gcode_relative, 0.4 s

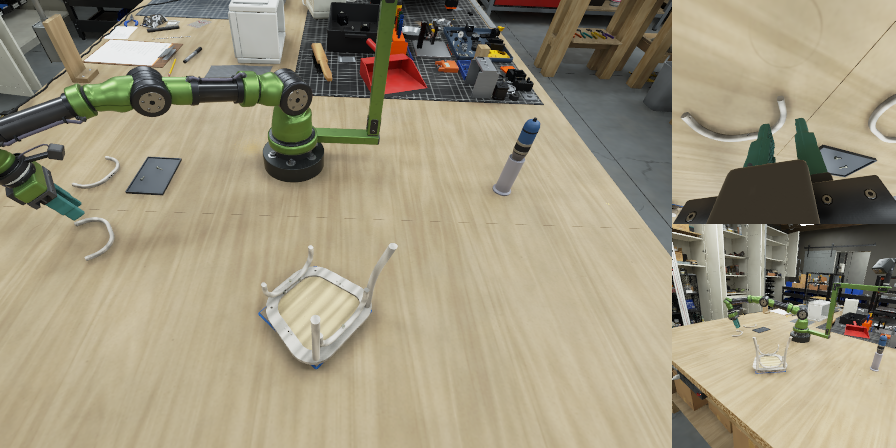R 257 -473 50, -20 28 -94, -81 -59 -1, 26. Camera 835 110 656, -68 1 -73, -2 100 3

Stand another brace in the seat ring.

G91 G1 X0.6 Y-0.8 Z-1.6 A-0.2 B0.3 C0.0 S26.2
